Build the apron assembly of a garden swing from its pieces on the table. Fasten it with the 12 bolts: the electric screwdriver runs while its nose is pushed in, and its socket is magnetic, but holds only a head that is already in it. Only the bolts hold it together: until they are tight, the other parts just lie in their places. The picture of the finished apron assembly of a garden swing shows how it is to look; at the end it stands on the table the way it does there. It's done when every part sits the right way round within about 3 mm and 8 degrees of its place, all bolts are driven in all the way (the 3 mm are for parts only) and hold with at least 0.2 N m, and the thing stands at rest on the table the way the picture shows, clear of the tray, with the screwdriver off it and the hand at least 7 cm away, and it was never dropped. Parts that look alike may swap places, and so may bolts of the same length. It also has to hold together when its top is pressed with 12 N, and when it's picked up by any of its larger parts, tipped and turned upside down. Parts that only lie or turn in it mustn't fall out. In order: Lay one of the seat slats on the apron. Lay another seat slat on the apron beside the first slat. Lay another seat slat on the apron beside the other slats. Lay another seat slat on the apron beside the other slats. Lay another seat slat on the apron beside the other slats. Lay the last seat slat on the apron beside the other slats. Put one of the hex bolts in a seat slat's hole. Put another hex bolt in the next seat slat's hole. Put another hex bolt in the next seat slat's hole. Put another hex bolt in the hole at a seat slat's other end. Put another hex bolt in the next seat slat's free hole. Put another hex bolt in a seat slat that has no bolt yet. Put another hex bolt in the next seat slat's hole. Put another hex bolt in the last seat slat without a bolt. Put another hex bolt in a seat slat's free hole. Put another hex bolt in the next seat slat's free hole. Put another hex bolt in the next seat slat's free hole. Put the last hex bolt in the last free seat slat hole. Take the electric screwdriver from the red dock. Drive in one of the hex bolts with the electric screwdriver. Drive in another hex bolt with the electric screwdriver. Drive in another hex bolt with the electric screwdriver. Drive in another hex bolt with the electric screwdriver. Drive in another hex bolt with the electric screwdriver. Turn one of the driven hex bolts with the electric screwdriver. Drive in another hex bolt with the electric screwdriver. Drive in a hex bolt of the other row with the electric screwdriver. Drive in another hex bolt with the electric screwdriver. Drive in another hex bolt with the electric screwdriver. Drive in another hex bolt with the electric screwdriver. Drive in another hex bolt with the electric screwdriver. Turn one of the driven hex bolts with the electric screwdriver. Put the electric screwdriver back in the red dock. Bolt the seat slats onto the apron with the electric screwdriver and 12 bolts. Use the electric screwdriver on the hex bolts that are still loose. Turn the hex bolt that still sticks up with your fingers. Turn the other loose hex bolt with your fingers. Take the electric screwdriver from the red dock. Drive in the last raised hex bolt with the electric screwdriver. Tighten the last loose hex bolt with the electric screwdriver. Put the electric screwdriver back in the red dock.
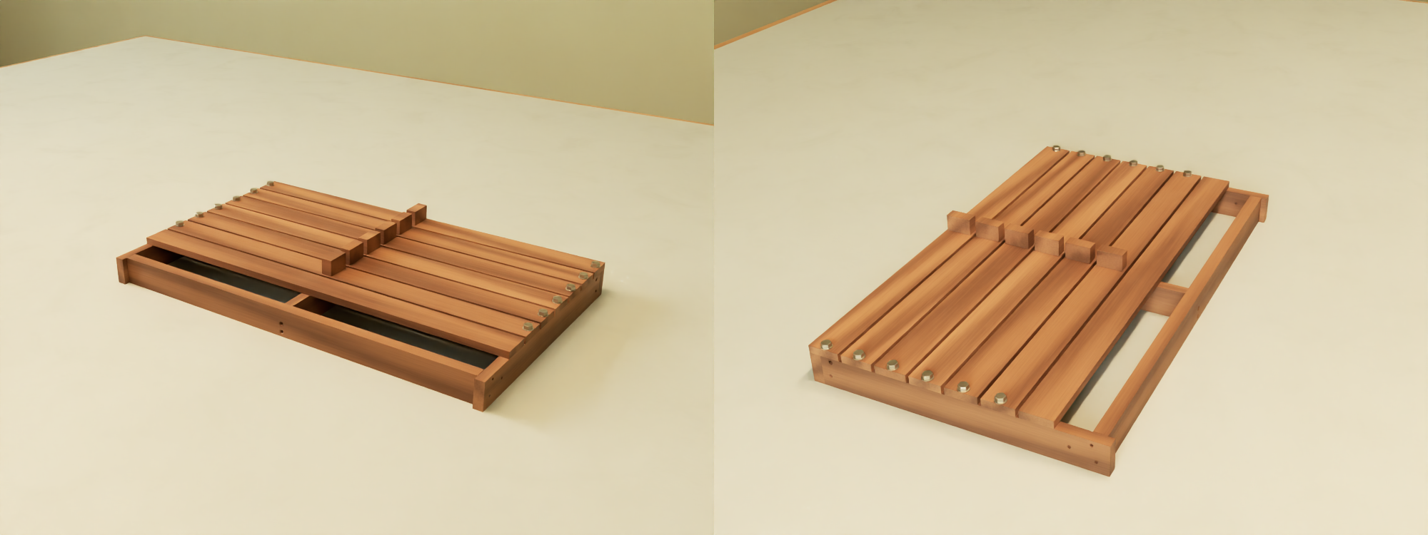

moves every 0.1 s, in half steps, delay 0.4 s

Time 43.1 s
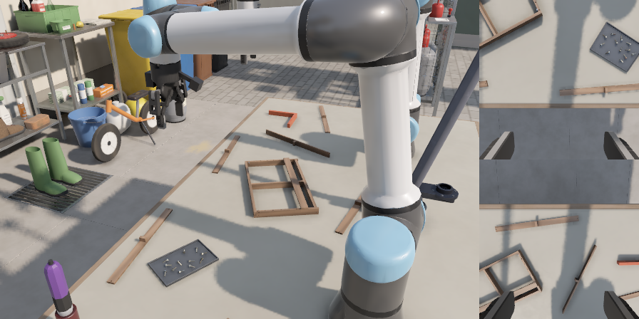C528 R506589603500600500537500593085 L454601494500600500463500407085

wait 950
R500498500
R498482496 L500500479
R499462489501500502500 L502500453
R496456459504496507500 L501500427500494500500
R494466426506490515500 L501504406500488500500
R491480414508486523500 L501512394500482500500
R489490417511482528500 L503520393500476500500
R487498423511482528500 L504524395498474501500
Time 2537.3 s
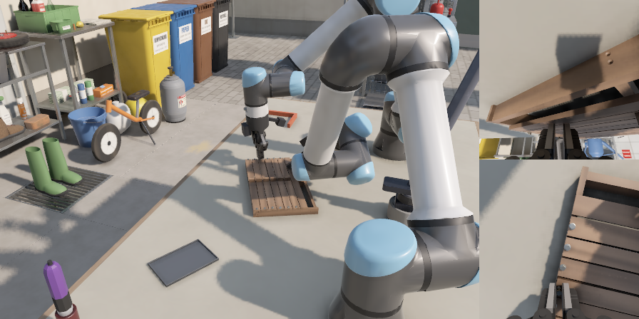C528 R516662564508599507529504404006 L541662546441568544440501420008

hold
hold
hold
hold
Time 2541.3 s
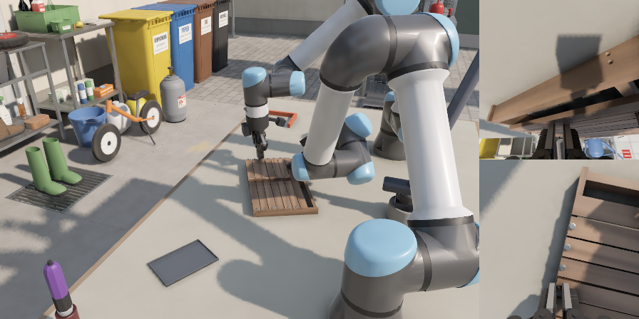C528 R516662564508599507529504404006 L541662546441568544440501420008

hold
hold
hold
hold
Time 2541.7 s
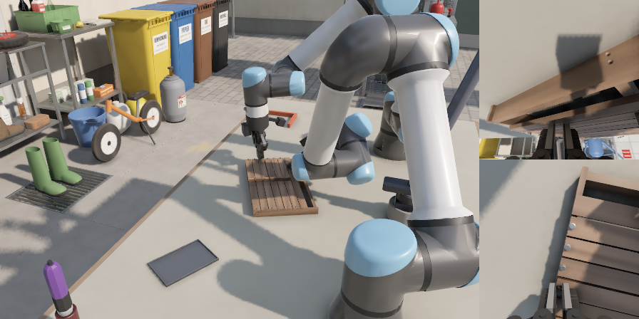C528 R516662564508599507529504404006 L541662546441568544440501420008

hold
hold
hold
hold
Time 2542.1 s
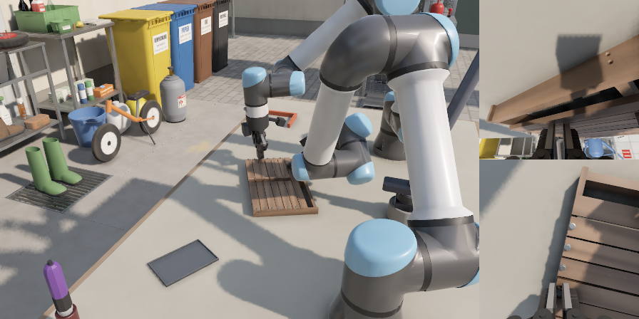C528 R516662564508599507529504404006 L541662546441568544440501420008

hold
hold
hold
hold
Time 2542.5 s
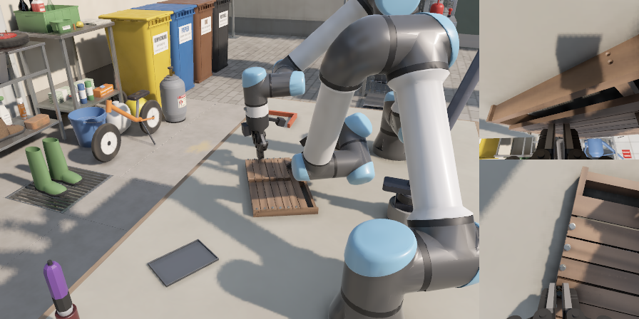C528 R516662564508599507529504404006 L541662546441568544440501420008

hold
hold
hold
hold
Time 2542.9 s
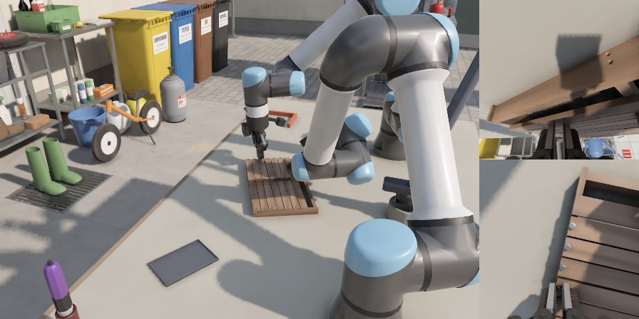C528 R516662564508599507529504404006 L541662546441568544440501420008

hold
hold
hold
R502500499499494498500
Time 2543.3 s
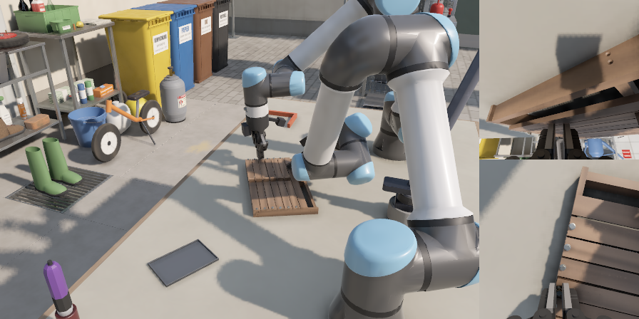C528 R516662564508599507529504404006 L541662546441568544440501420008

R502500499498480496500
R502500499498468496500
R502500499498464496500
R502500499498462496500
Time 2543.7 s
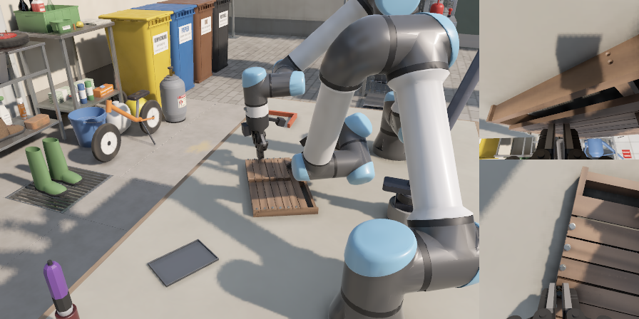C528 R516662564508599507530504405006 L541662546441568544440501420008

R500500500495462496500
R500500500495464496500
R500500500498464496500
R502500499498462496500
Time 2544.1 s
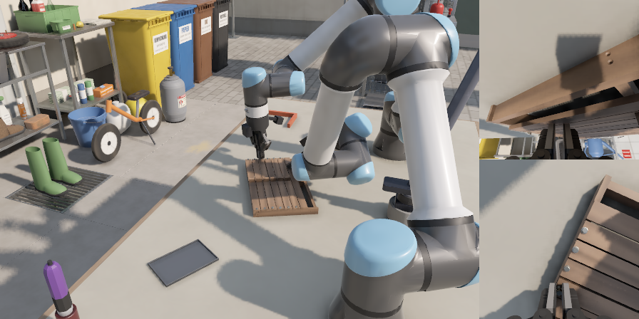C528 R516662564508599508553502415006 L541662546441568544440501420008

R500500500496464497500
R501500502496464497500
R500500500498464496500
R500500500498464496500
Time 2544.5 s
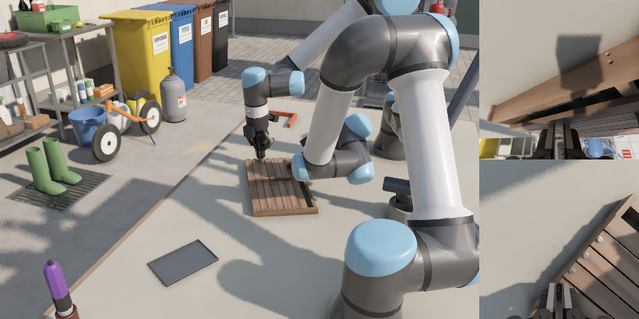C528 R516662564509599508575499434006 L541662546441568544440501420008

R500500500498464496500
R500500500496464497500
R500502500496464497500
R500502500498464496500
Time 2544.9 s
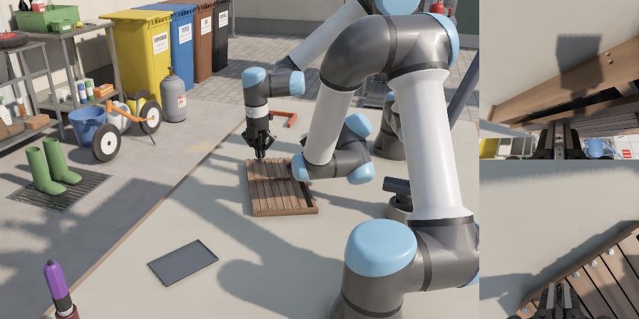C528 R516662564509599508590496456006 L541662546441568544440501420008

R500500500498464496500
R500500500496464497500
R500500500496466497500
R500500500498466496500
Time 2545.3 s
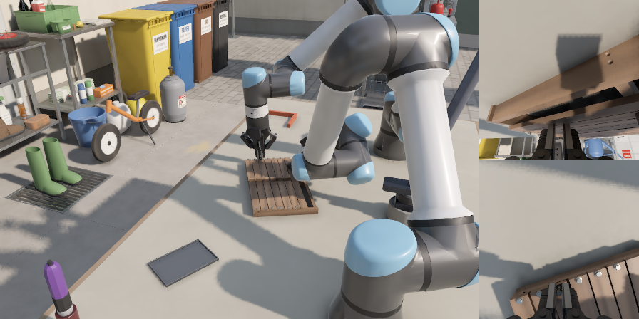C528 R516662564509599508598493483006 L541662546441568544440501420008

R500500500498464496500
R500500500496464497500
R500500500496464497500
R500500500498464496500
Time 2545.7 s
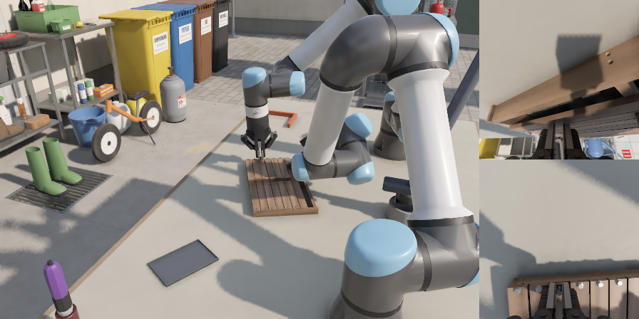C528 R516662564509599508599490510006 L541662546441568544440501420008

R500502500498464496500
R500502500496464497500
R500500500496464497500
R500500500498464496500
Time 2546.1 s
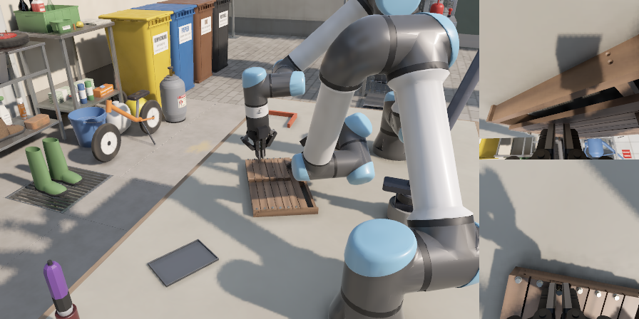C528 R516662564509599509592489537006 L541662546441568544440501420008

R500500500498466496500
R500500500496464497500
R500500500496464497500
R500500500498464496500
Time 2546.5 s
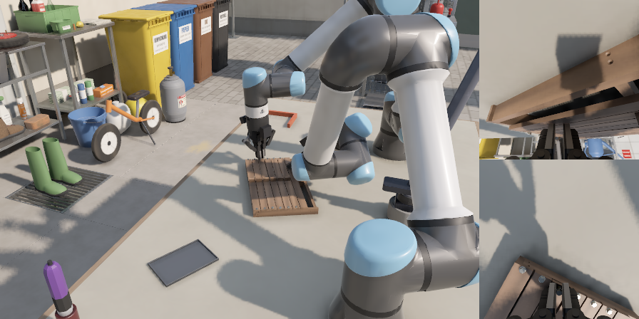C528 R516662564508599509578488561006 L541662546441568544440501420008

R500500500498464496500
R500500500496464497500
R500502500495464496500
R500502500497466495500
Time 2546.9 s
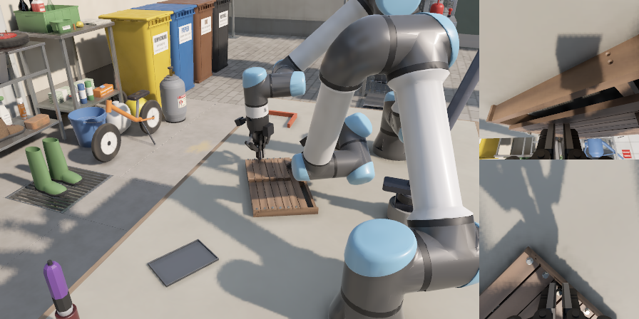C528 R516662564508599509558488580006 L541662546441568544440501420008

R500500500498466496500
R500500500496464497500
R500500500496464497500
R500500500496464497500
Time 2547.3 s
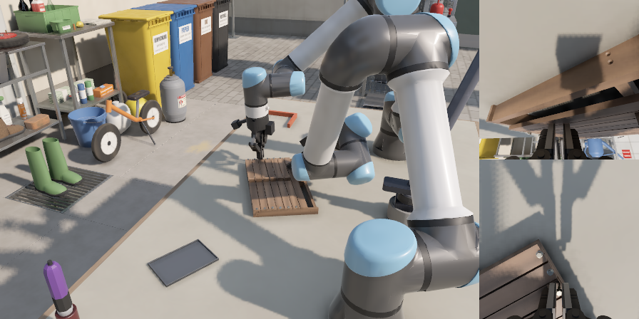C528 R516662564509599508534489593006 L541662546441568544440501420008

R499500498498464496500
R500500500498464496500
R500500500496464497500
R500500500496464497500
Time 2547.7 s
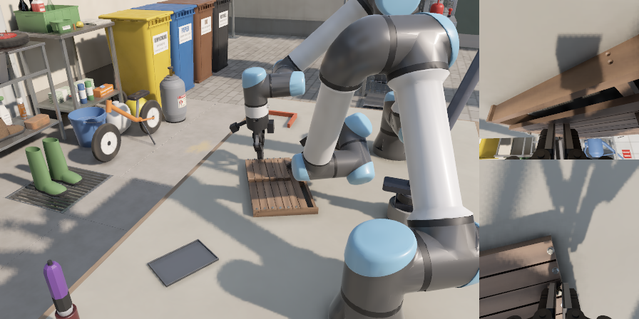C528 R516662564508599508508491599006 L541662546441568544440501420008

R499502498496464497500
R499502498496464497500
R499500498495464496500
R499500498495466496500
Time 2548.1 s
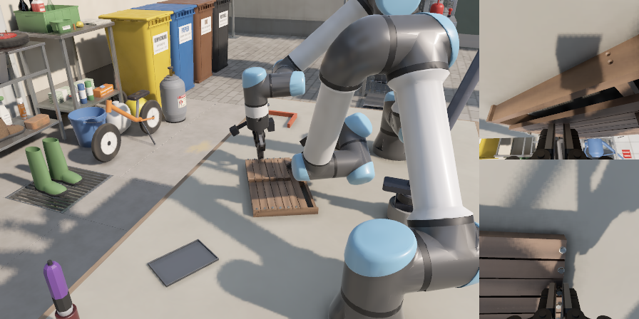C528 R516662564508599508480493598006 L541662546441568544440501420008

R499500498496464497500
R501500497496464497500
R501500497496464497500
R501500497496464497500
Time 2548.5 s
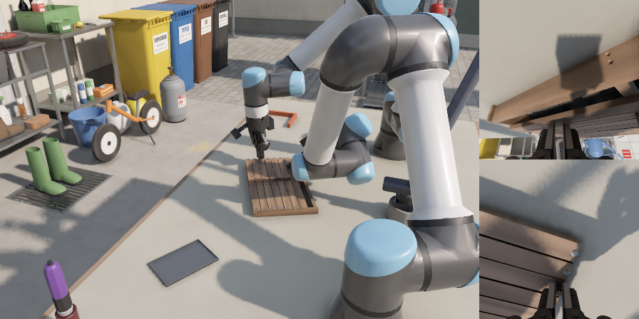C528 R516662564509599508454497589006 L541662546441568544440501420008

R501500497496464497500
R501500497495466496500
R499500498495464496500
R499502498495464496500
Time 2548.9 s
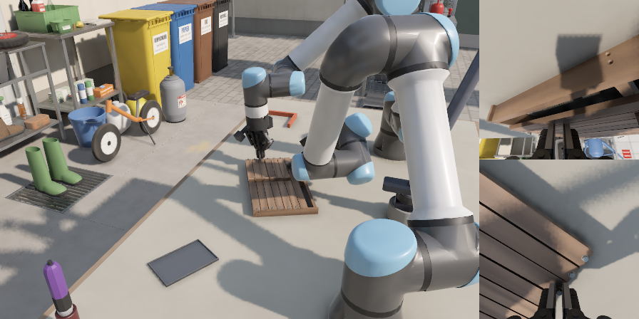C528 R516662564508599509431500573006 L541662546441568544440501420008

R501502497496464497500
R501500497496464497500
R501500497496464497500
R501500497495464496500
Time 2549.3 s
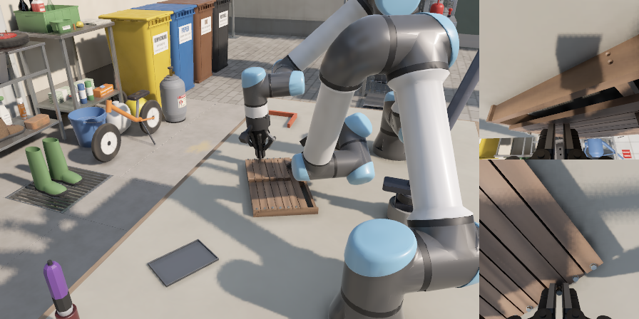C528 R516662564509599508414504551006 L541662546441568544440501420008

R501500497495464496500
R501500497495466496500
R501500497495464496500
R501502497495464496500
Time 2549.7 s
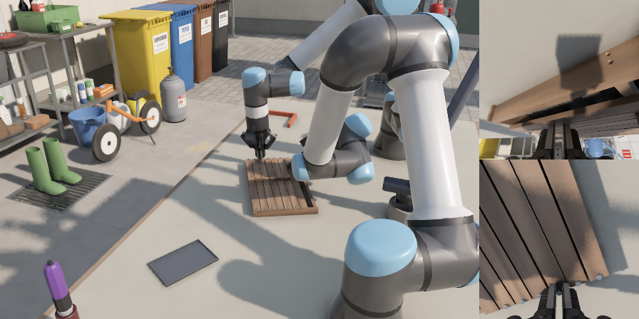C528 R516662564509599508404506526006 L541662546441568544440501420008

R501502497496464497500
R501500497496464497500
R501500497495464496500
R501500497495464496500
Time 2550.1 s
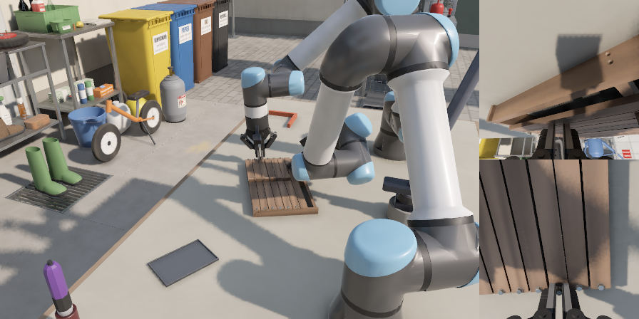C528 R516662564510599508400510499006 L541662546441568544440501420008

R501502497495464496500
R502502499495464496500
R502500499495464496500
R502500499496464497500
